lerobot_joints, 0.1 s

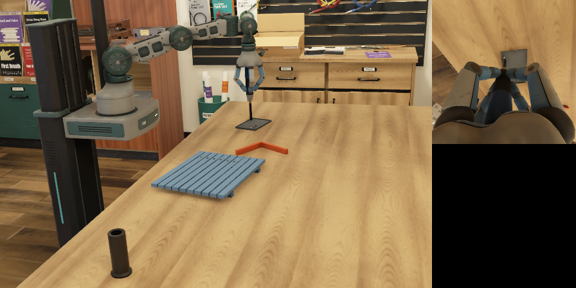R joints -111 79 68 24 10 88 89, 467 432 907, 0 -1 -100, 39 -92 1, 25, tips 0 -22 155, 20 0 155, 0 21 155, -21 0 155. Torso joints 565. Base. Camera 994 -1666 1400, -30 90 -32, 95 30 -5
{"j1.pos": -111.3, "j2.pos": 79.2, "j3.pos": 68.1, "j4.pos": 23.6, "j5.pos": 9.7, "j6.pos": 88.2, "j7.pos": 89.3, "grip.pos": 15, "thumb_x.pos": 0.0, "thumb_y.pos": -22.4, "thumb_z.pos": 155.3, "index_x.pos": 19.7, "index_y.pos": 0.0, "index_z.pos": 155.2, "middle_x.pos": 0.0, "middle_y.pos": 21.2, "middle_z.pos": 155.0, "ring_x.pos": -20.9, "ring_y.pos": 0.0, "ring_z.pos": 155.1, "t1.pos": 564.9, "forward.pos": 0.0, "left.pos": 0.0, "turn_left.pos": 0.0}

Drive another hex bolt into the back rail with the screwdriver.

{"j1.pos": -111.1, "j2.pos": 78.8, "j3.pos": 67.7, "j4.pos": 24.0, "j5.pos": 11.3, "j6.pos": 88.3, "j7.pos": 91.0, "grip.pos": 6, "thumb_x.pos": -1.0, "thumb_y.pos": -1.2, "thumb_z.pos": 144.1, "index_x.pos": -5.2, "index_y.pos": -2.0, "index_z.pos": 140.0, "middle_x.pos": -7.0, "middle_y.pos": -9.4, "middle_z.pos": 136.0, "ring_x.pos": 12.1, "ring_y.pos": -2.0, "ring_z.pos": 133.7, "t1.pos": 564.9, "forward.pos": -0.1, "left.pos": 0.0, "turn_left.pos": 0.0}
